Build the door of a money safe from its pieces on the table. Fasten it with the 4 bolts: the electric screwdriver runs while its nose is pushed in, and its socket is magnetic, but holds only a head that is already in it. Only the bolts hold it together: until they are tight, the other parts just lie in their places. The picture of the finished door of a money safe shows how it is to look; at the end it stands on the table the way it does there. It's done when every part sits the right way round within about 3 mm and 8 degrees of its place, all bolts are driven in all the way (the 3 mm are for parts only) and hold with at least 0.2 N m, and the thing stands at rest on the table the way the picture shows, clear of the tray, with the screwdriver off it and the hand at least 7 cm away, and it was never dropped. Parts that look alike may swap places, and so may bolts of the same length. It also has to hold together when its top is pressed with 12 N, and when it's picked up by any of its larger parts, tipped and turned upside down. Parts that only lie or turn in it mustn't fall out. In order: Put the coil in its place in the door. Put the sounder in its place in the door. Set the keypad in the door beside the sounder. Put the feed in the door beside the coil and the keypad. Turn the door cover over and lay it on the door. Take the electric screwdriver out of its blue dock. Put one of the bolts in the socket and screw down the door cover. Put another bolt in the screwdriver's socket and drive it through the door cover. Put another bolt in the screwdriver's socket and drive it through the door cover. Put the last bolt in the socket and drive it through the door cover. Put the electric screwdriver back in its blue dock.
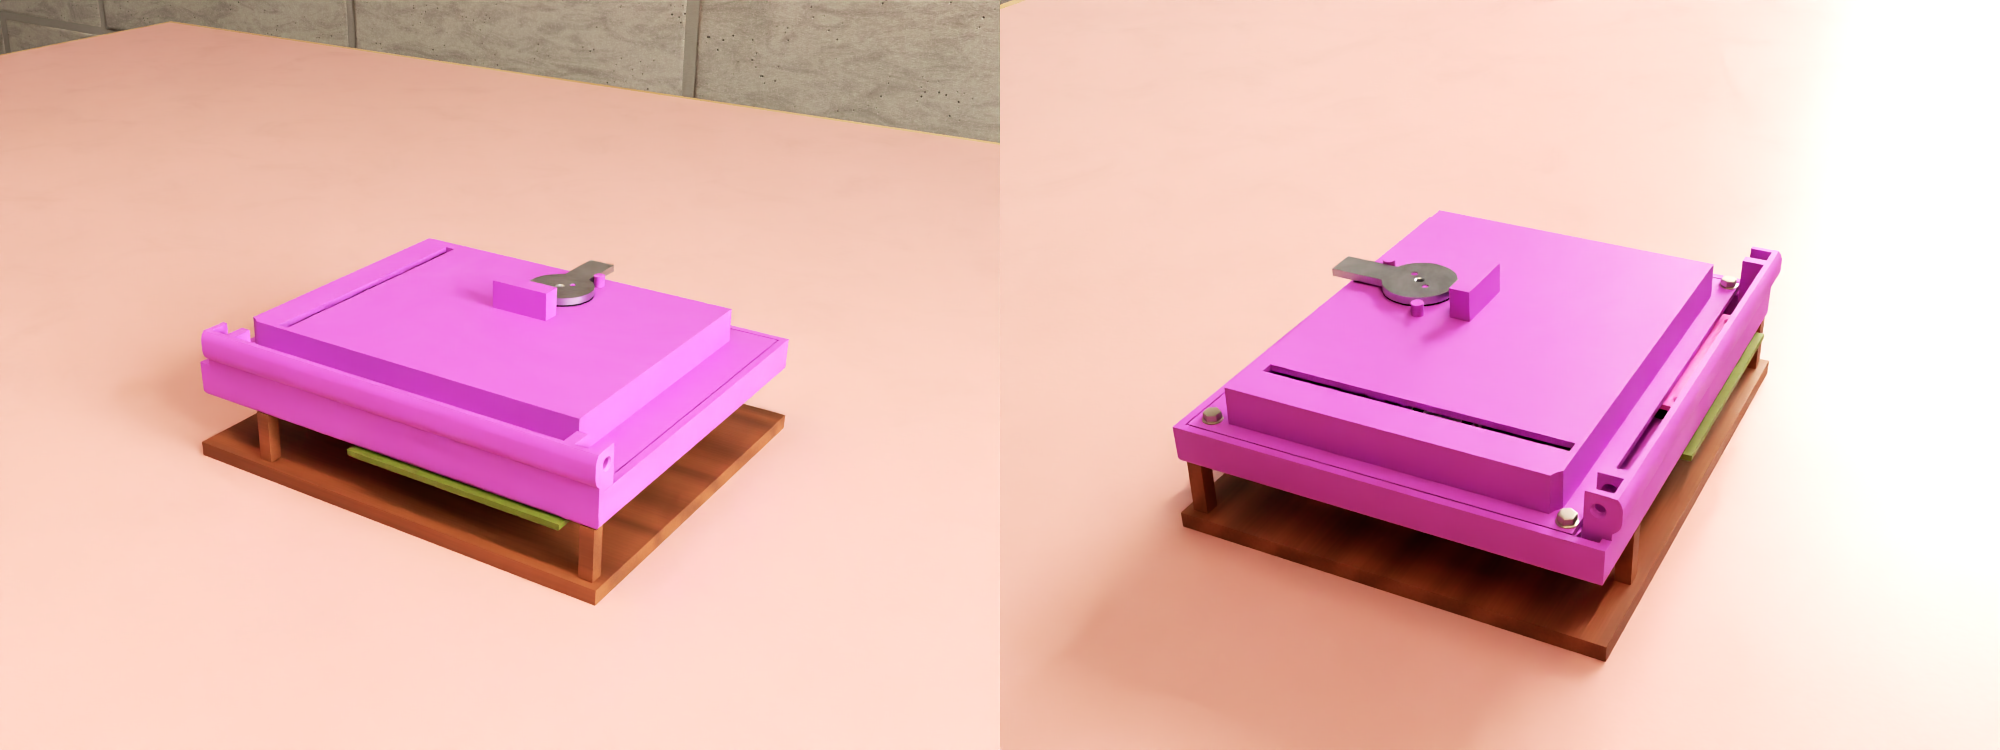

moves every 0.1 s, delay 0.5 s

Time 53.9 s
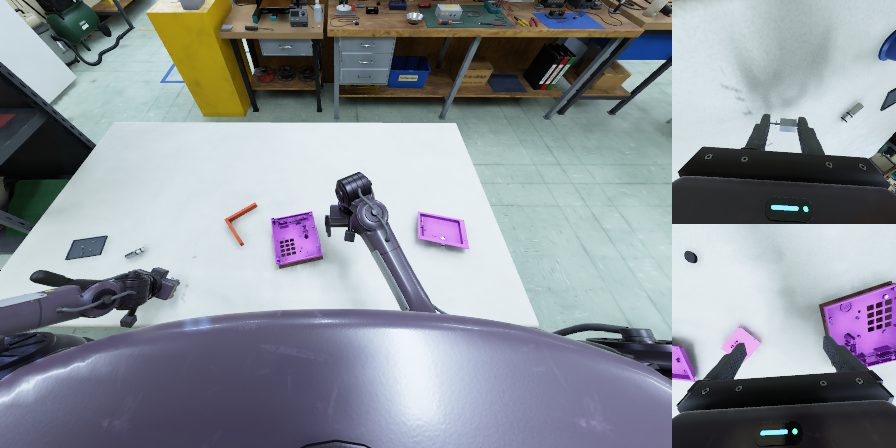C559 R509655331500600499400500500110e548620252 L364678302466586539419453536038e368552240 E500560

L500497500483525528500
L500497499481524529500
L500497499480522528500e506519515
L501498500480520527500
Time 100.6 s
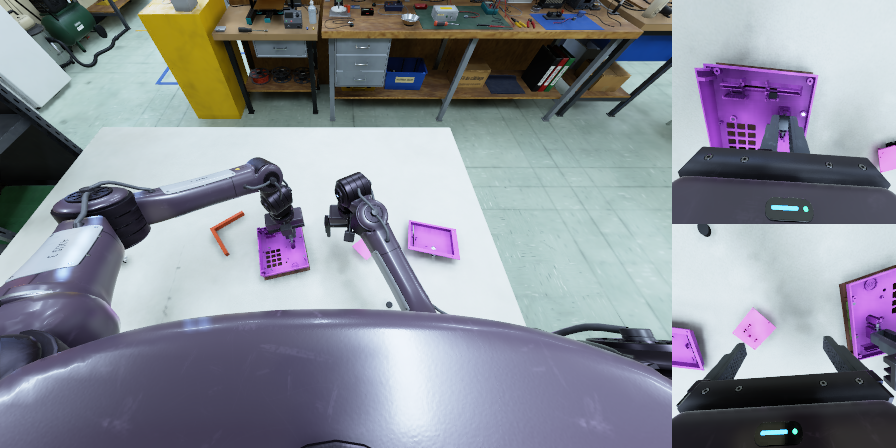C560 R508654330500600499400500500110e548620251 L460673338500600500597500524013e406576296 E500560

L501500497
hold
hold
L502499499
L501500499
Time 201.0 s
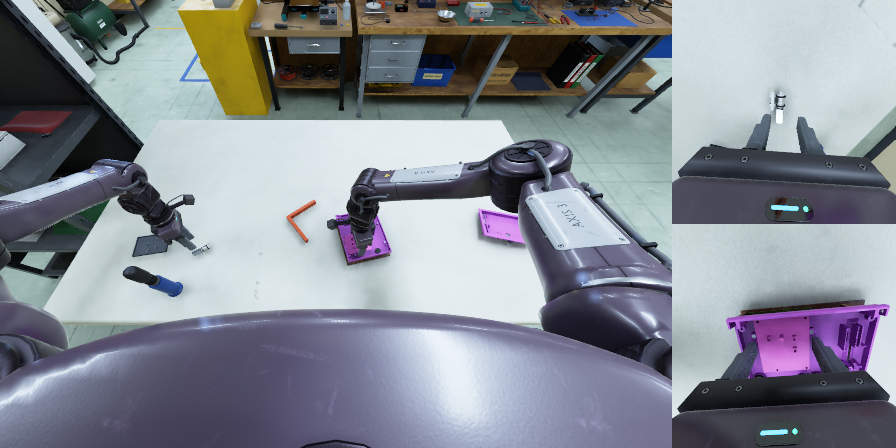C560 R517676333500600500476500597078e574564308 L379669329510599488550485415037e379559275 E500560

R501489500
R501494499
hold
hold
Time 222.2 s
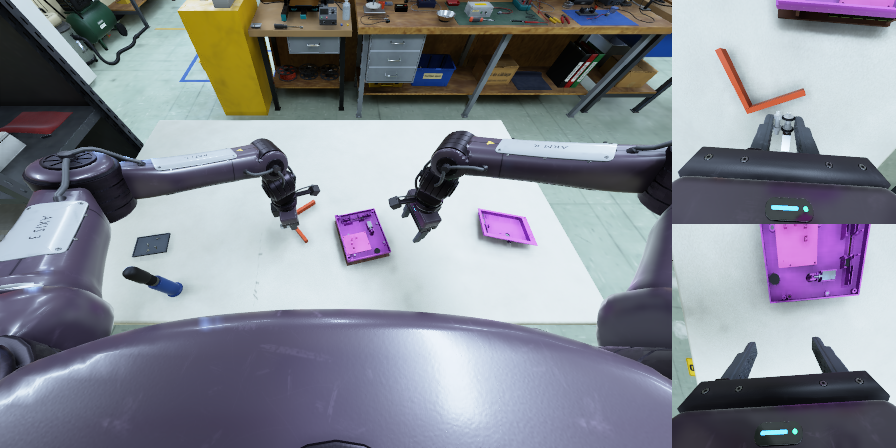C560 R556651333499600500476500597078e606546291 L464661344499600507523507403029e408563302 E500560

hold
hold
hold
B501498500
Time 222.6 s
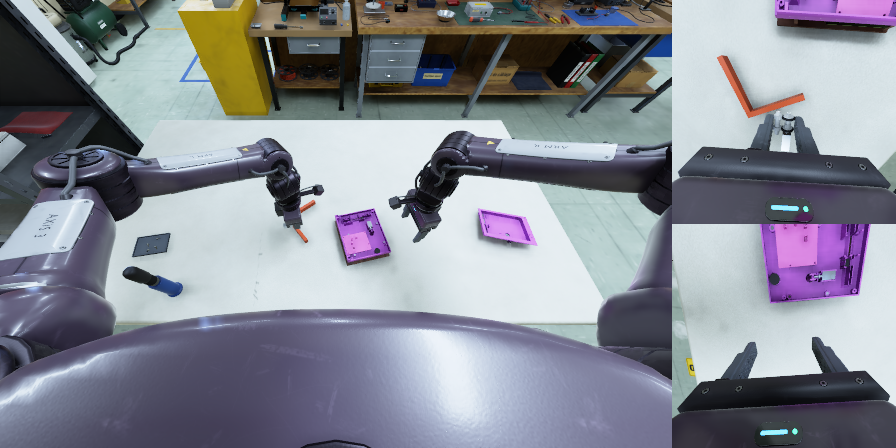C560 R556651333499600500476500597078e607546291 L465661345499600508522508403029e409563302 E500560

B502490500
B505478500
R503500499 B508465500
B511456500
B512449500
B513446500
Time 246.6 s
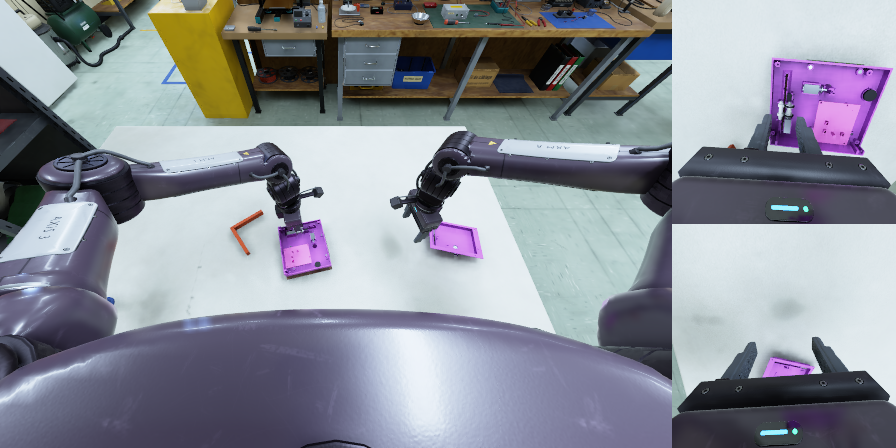C560 R558651333499600499478501598071e608546290 L465664345500600508523508403034e409565302 E500560

R543510492496511500492
R544510491495511499500 L499500499
R545510491495512499492
R542509492496511499500
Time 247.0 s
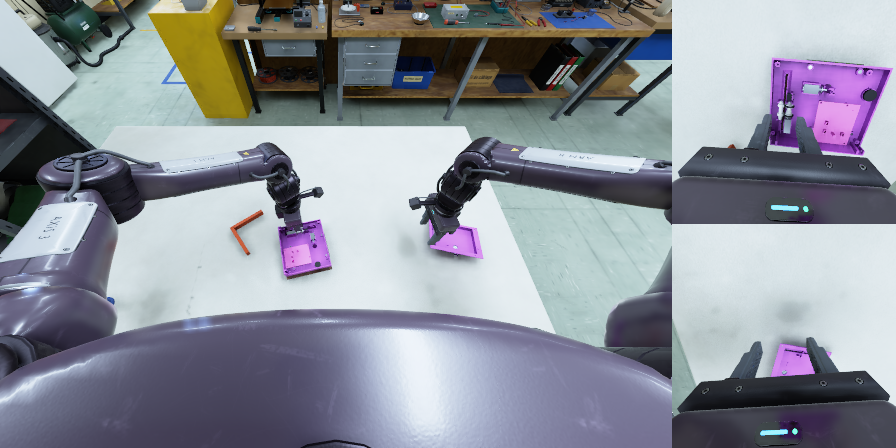C560 R575655330498600494493506600055e614548283 L465664345500600508523508403034e409565302 E500560

R537509492497510499491
R528506493497508499500
R517503496498505499500
R507501498
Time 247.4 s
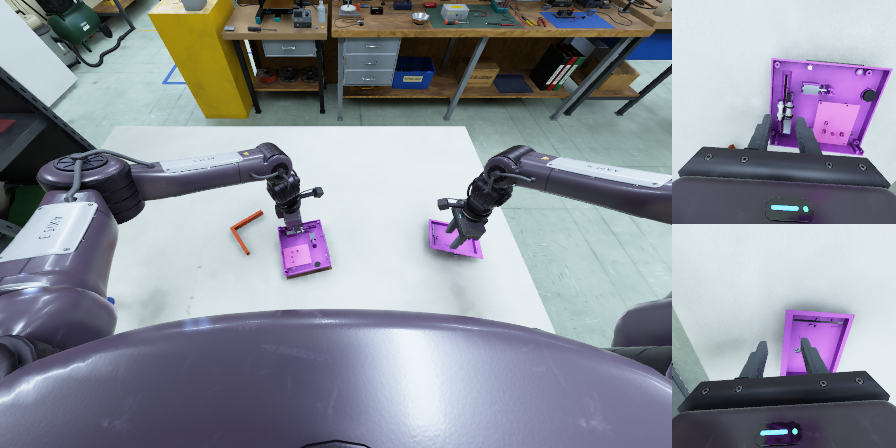C560 R594660327497599487511513599039e618550277 L465664345500600508523508403034e409565302 E500560

R502500498
hold
hold
hold
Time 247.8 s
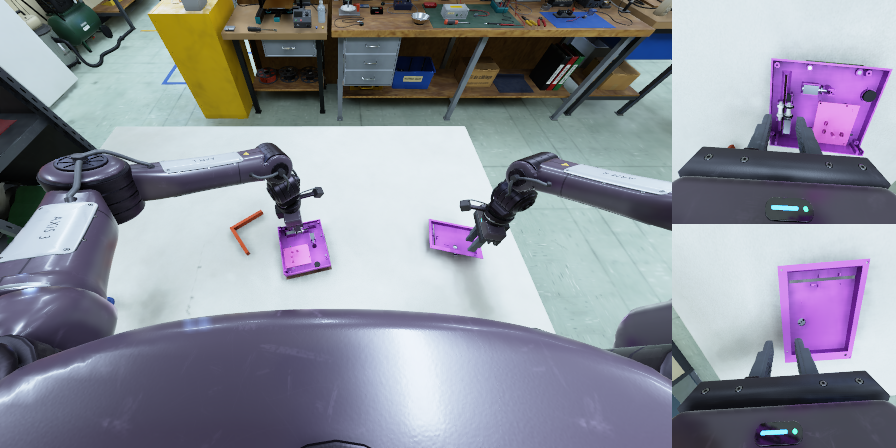C560 R607663325496598483523517596030e619552276 L465664345500600508523508403034e408565302 E500560

hold
hold
hold
hold
hold
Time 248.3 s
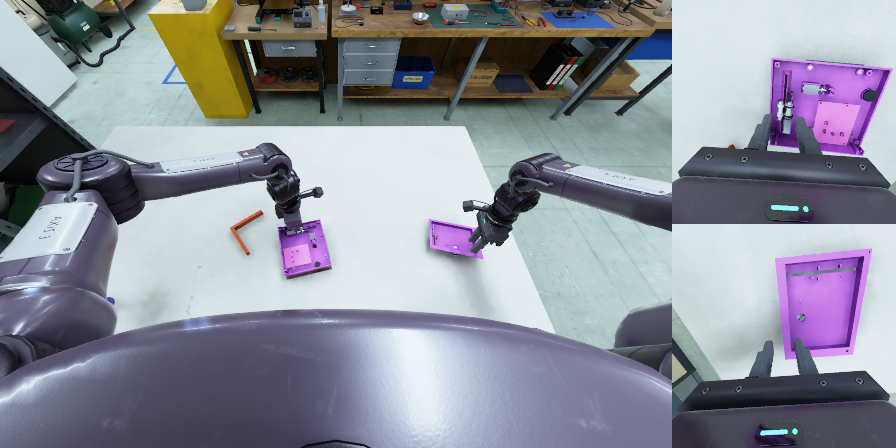C560 R608664324496598483523517596030e619552275 L465664345500600508523508403034e409565302 E500560

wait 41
R498499499
R496501499e496499506
R493504499
R489508499
R486512499
R486514500500500501500
R488515499
R492515499
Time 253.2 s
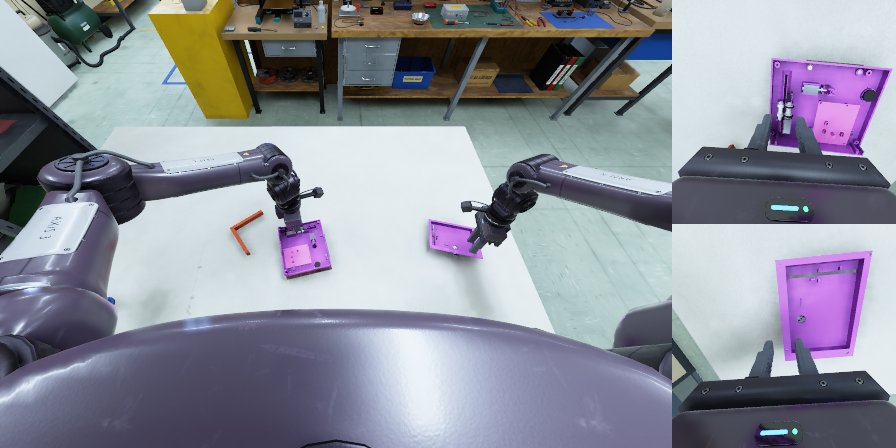C560 R607666324496598483523517596030e618552276 L465664345500600508523508403034e409565302 E500560

R497514499
R499512499
R499509499
R499506499
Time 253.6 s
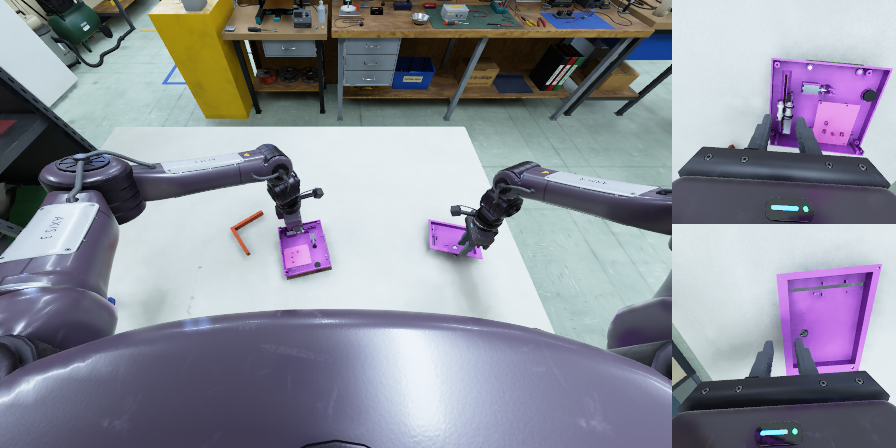C560 R601672325495598483523518596030e616555280 L465665345500600508523508403034e409565302 E500560

R499503500
R499501499
R499500498
R499500498500500500470
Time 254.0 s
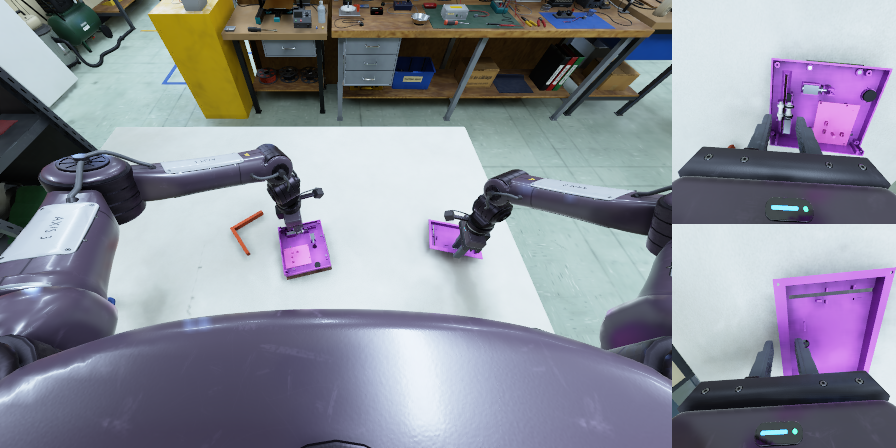C560 R601678324495598483523518596030e614558281 L465664345500600508523508403034e409565302 E500560

hold
hold
hold
hold
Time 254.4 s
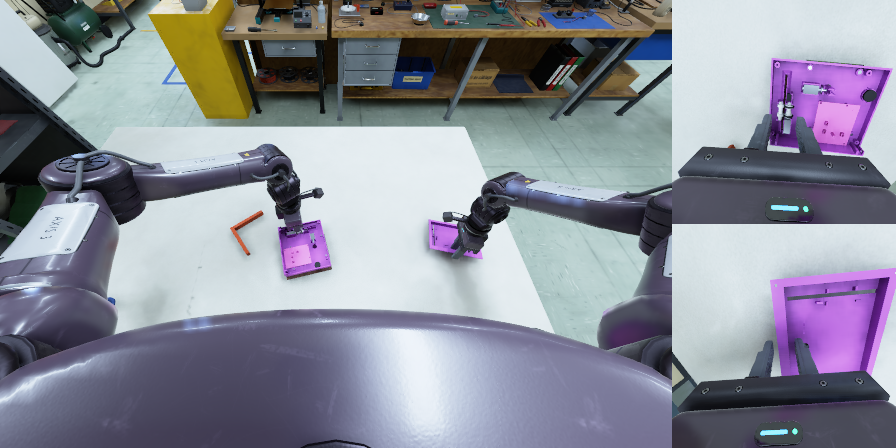C560 R601679325495598483523518596030e613559282 L465664345500600508523508403034e409565302 E500560

hold
hold
hold
hold
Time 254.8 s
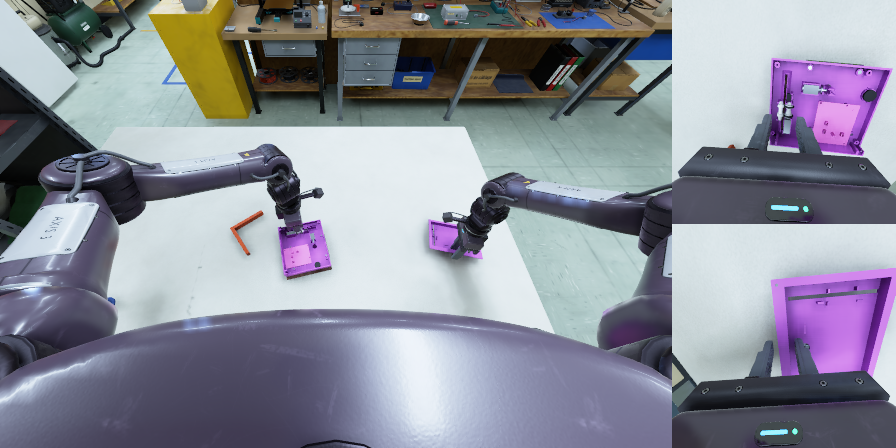C560 R600679325495598483523518596017e613559282 L465664345500600508523508403034e409565302 E500560

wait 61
R500498499 L500499499500500499506
R500497499 L503497497500500496500
R499494499 L508495495500500491500
R499488499 L514492493500500484500
R498482499 L520488491500501478500
R496476500500502501500 L525483488500501472500
R492472500500504502500 L529481487500501469500
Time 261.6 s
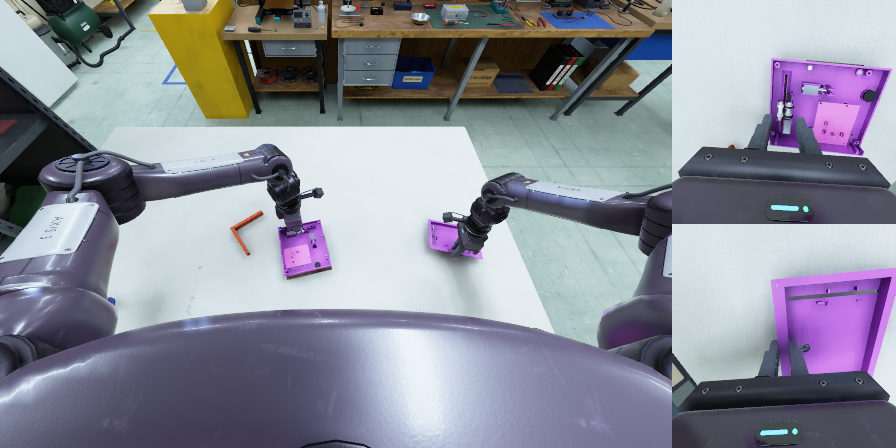C560 R601679325495598483523518596013e613559282 L465664345501600508523507403034e408565301 E500560

R485471501499508506500 L529479488500501468500
R476473501498513510500 L529478488499501467500
R464475502496520516500 L528477487499502467500
R455475502494524520500 L527477487499502468500
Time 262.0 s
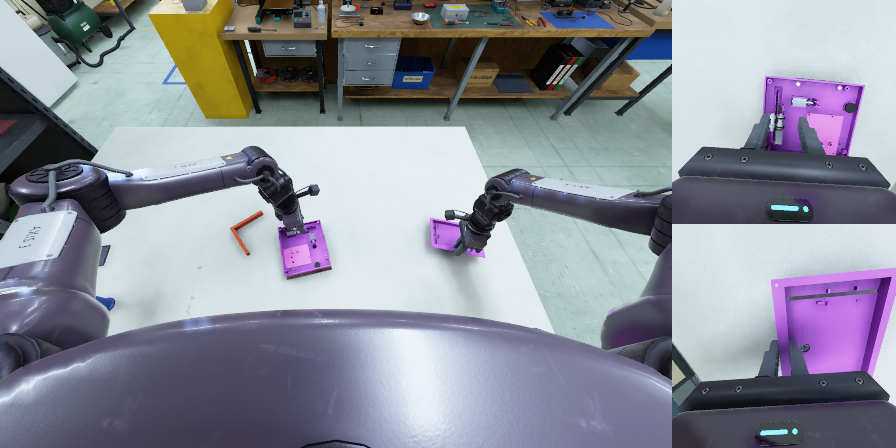C560 R600674324495598483523518596013e616556280 L473660342527596507524501403040e396567293 E500560

R452474503492526521500 L525477488499502469500
R450474503490526522500 L524477488499501469500
R449473504487525523500 L524477487499501469500
R450473504485524523500 L524478487499502471500
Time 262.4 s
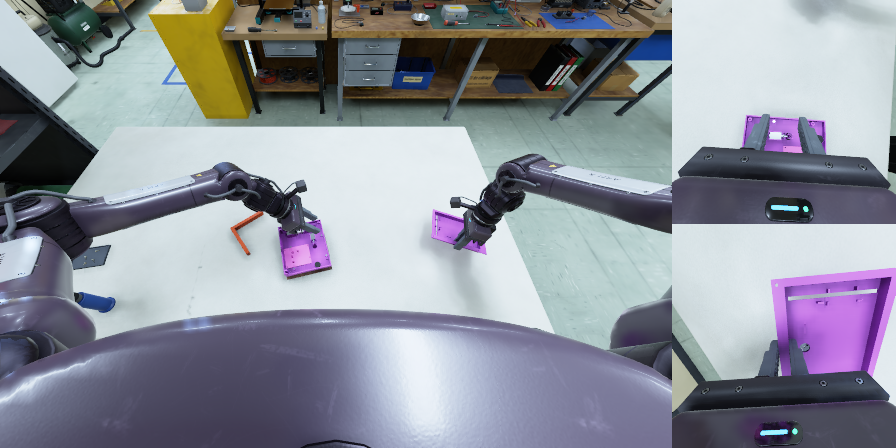C560 R592662326480597483536523590013e619553276 L486651337569573506520489403040e388572283 E500560

R451472504484522523500e501509495 L524481489499502476500
R452472504483521524500 L525487492499501482500
R454472504481518523500 L525492495500500489500
R456473503480516523500 L522496497500500495500
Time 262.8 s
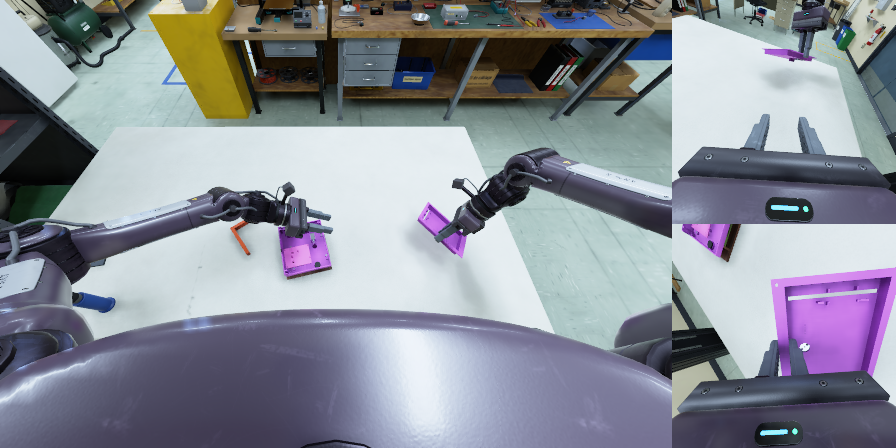C560 R571651327445582485555550567013e621556272 L497642332594534503510480402040e388581276 E500560

R454473504480514524500 L515499499500500498500
R455473504479512524500 L508500499
R459473503479510522500 L503500499
R465476502481508519500
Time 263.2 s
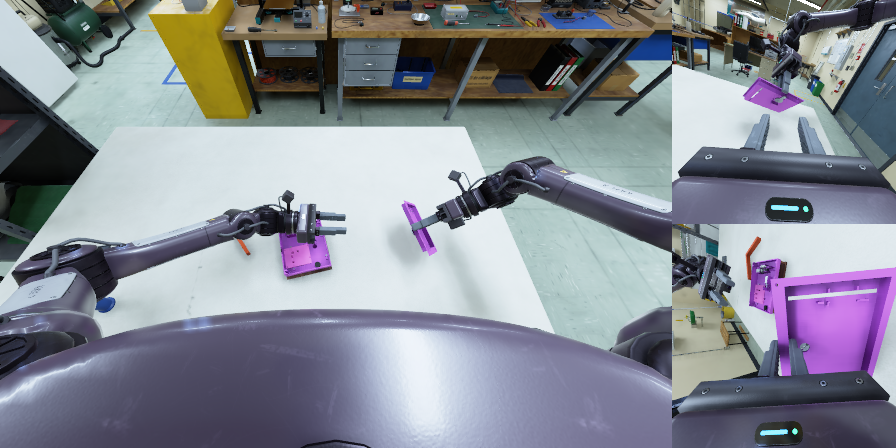C560 R550639330417554490549581532013e621561269 L508635328600503500501477403040e394590276 E500560

R475483502487505514500
R485490501493503509500
R493496500497501505500
hold
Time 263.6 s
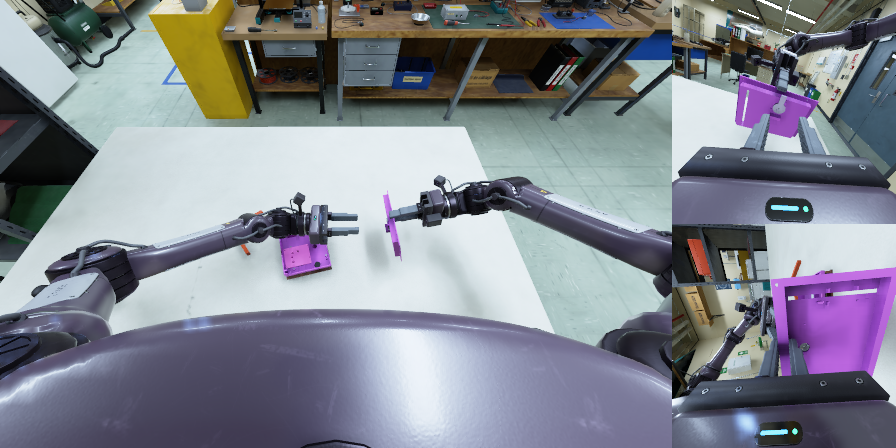C560 R531628332402520496520598495013e619571266 L514634328600500500500477403040e397592277 E500560

hold
hold
hold
hold
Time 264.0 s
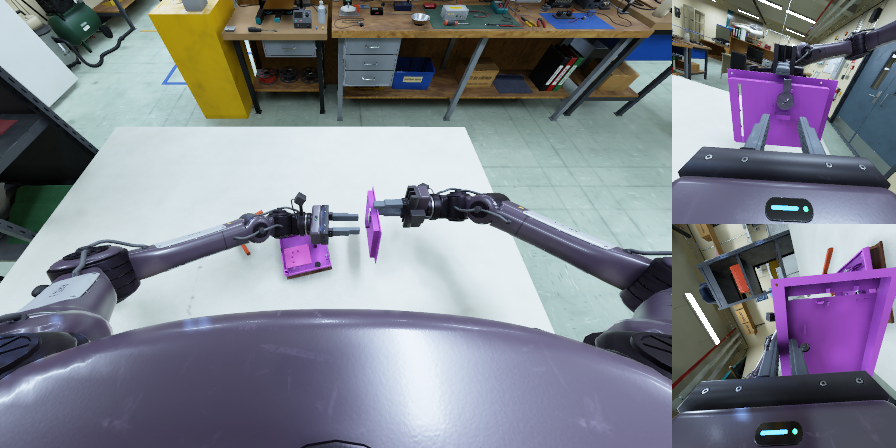C560 R522621333400501501501597478013e617578265 L515634328600500500500477403040e397592277 E500560

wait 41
L500499499
L502499499
L504499499
L506500499
L508500500
L508499500
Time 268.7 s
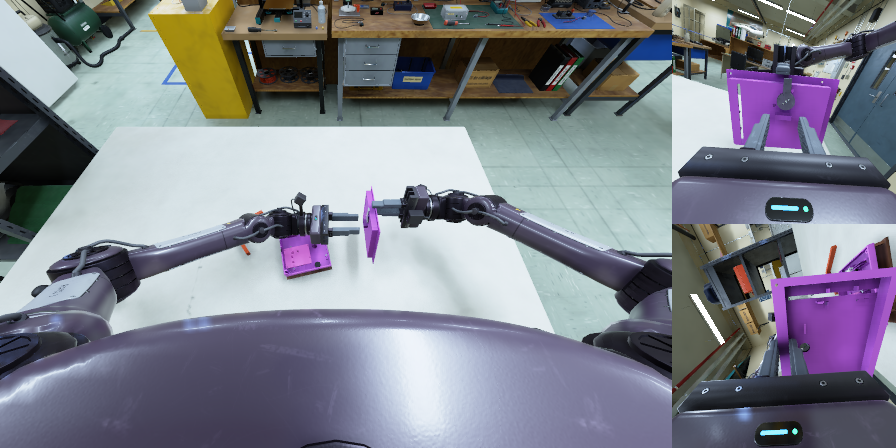C560 R522622333400500500500597478013e617578265 L515634328600500500500477403040e397592277 E500560

L506499499
L505499498
L504499499
hold
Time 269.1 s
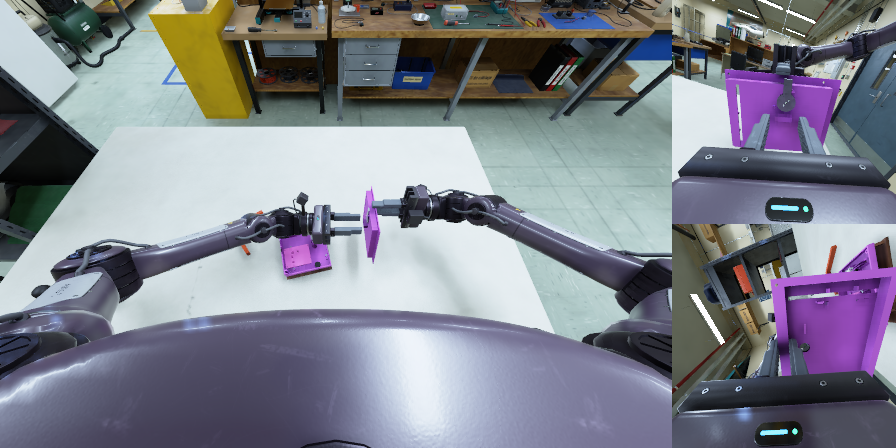C560 R522622333400500500500597478013e617578265 L517635328600500500500477403040e399593278 E500560

L500500499
L499500499500500500460
hold
hold
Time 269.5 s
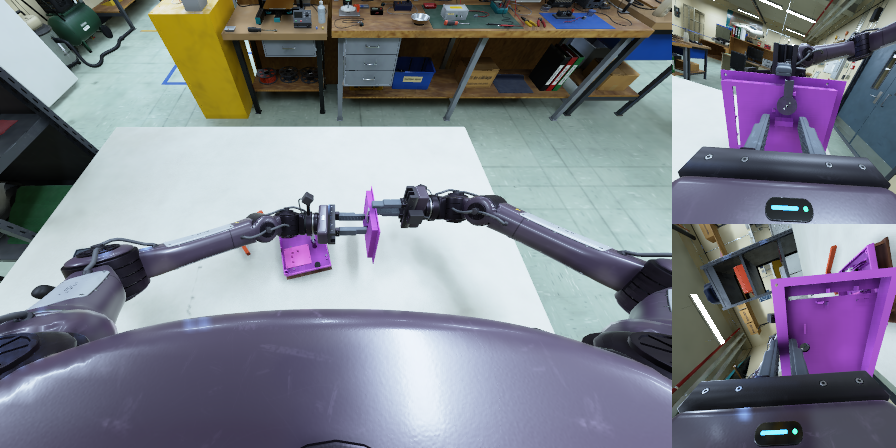C560 R522622333400500500500597478013e617578265 L520634328600500500500477403040e401594279 E500560

hold
hold
hold
R499499499499500500500
hold
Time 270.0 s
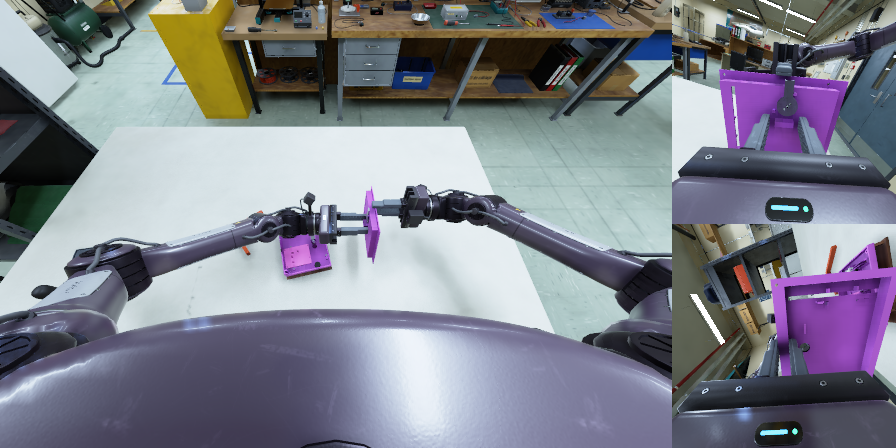C560 R522622333400500500500597478013e617578265 L520635328600500500500477403035e401594279 E500560

hold
hold
hold
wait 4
R499499498500500500514
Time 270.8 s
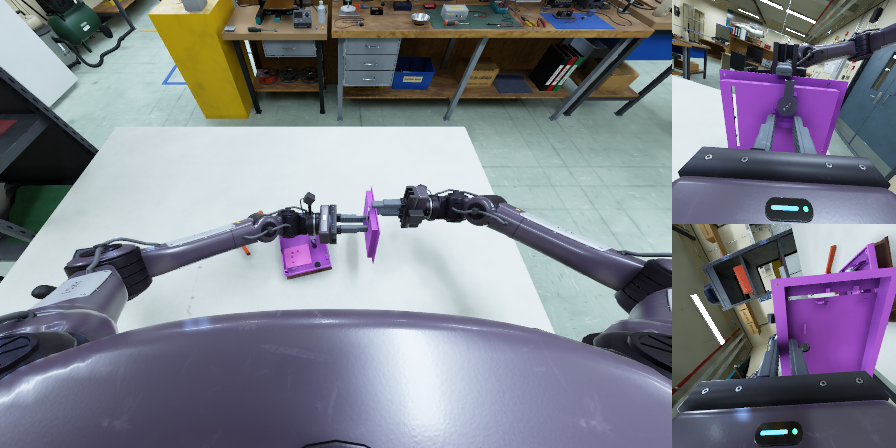C560 R522622333400500501500597477013e617578265 L520635328600500500500477403024e401594279 E500560

R499499498500500500512
hold
hold
R500499499
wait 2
R499499499
hold
R500499499
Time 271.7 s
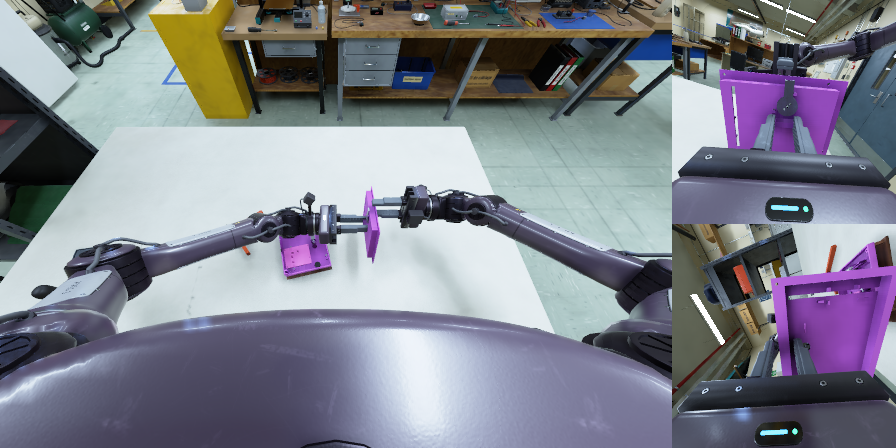C560 R522621333400500500500597477025e617578265 L520635328600500500500477403024e401594279 E500560

R501499499
R504500499
R508500499
R515499499
R521498499
R526499499
R529499499
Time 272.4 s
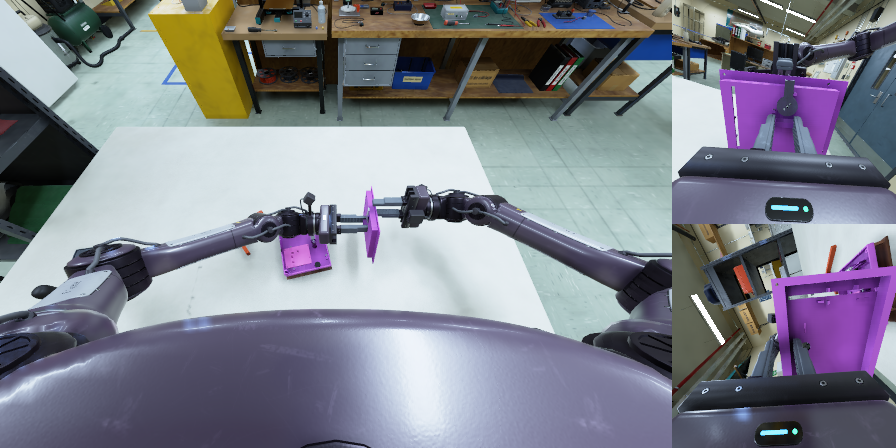C560 R523621333400500500500597477025e617578264 L520635328600500500500477403024e401594279 E500560

R523499499
R514499499
R505500499
R500499499
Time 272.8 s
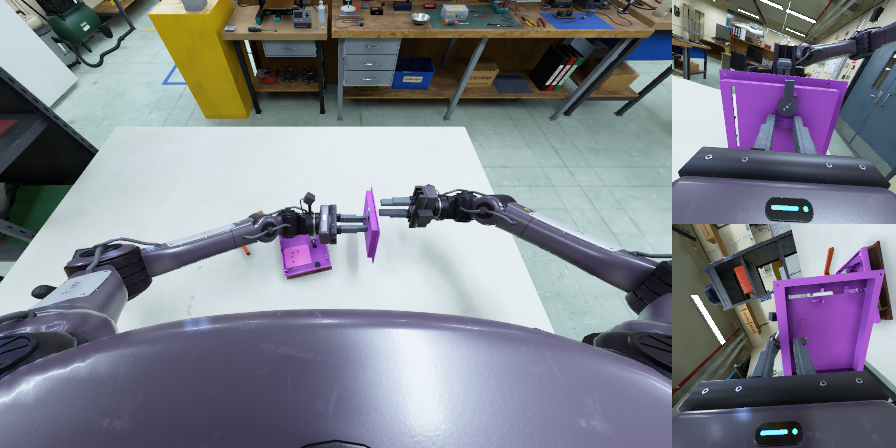C560 R530621333400500501500597477025e619575263 L520635328600500500500477403024e401594279 E500560

hold
hold
hold
hold
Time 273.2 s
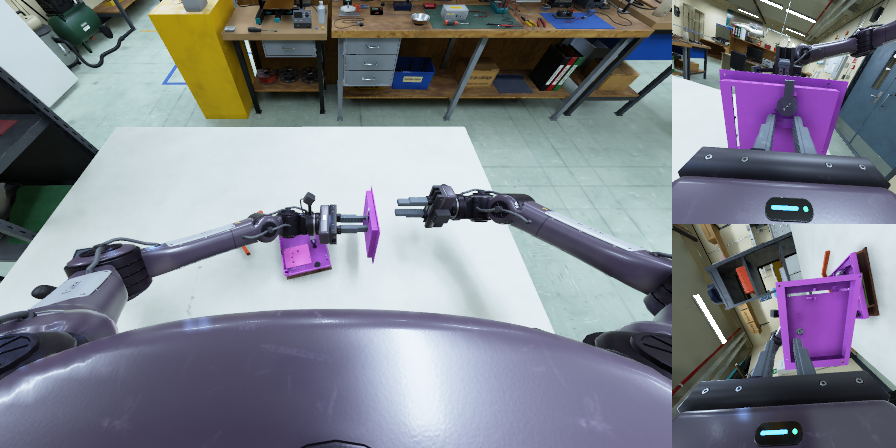C560 R539621333400500501500597477025e620573262 L520635328600500500500477403024e401594279 E500560

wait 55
L497500498500500503500
L493501497500500507500
L486502495500500514500
L481504493500500520500
L476504492500500525500
L473506492500500527500
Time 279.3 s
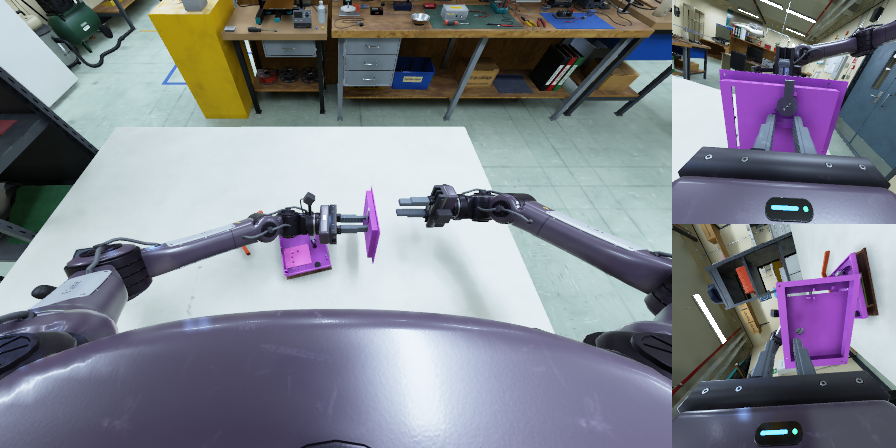C560 R539621333400500501500597477025e621573262 L520635328600501500501477403024e400593279 E500560

L472507492500500529500
L471509490500501530500
L470512491500501530500
L470517492499500530500
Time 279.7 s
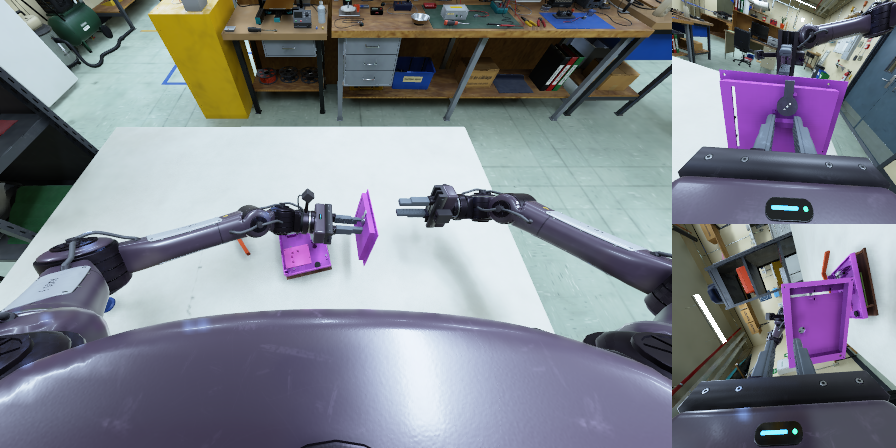C560 R539621333400500501500597477025e621573262 L515636327598521501505478403024e394587279 E500560

L469523491499500530500
L468527491500500530500
L468528491500500530500
L470527492499500529500
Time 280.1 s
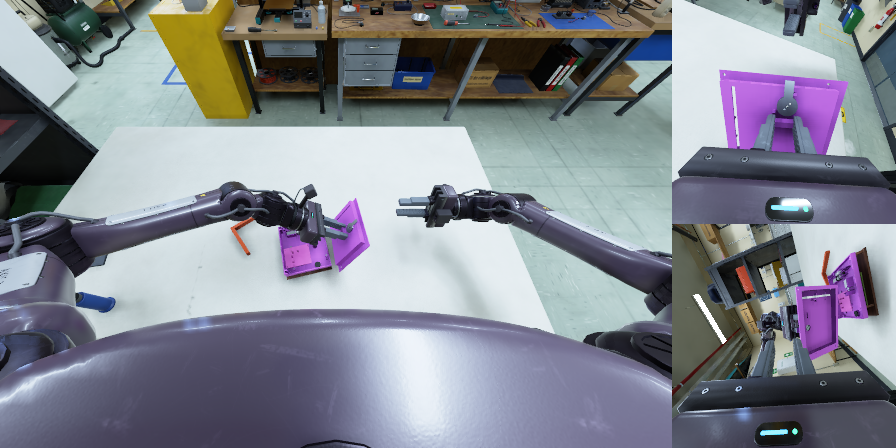C560 R539621333400500501500597477025e621573262 L501640323576564501515483403024e388572283 E500560

L472524492499500526500e531498525
L476520492500500522500
L483514494500500516500e524498516
L490508497500500509500
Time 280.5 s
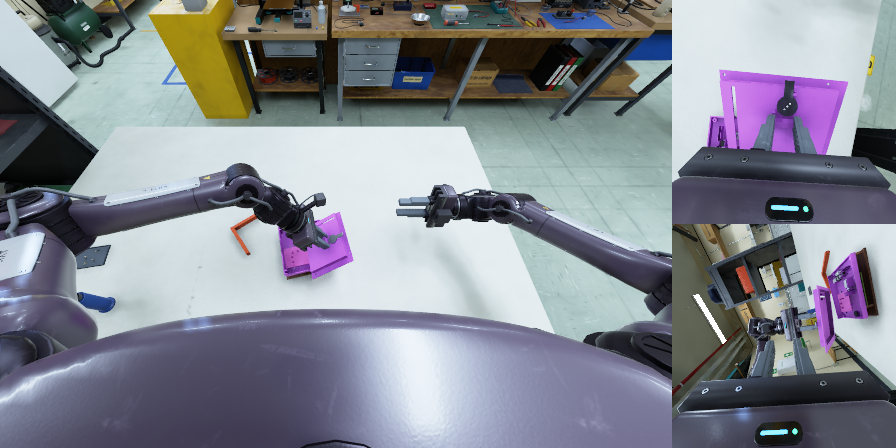C560 R539621333400500501500597477025e621573262 L489649320546589501521490403024e392569289 E500560

L495503498500500504500
hold
hold
hold
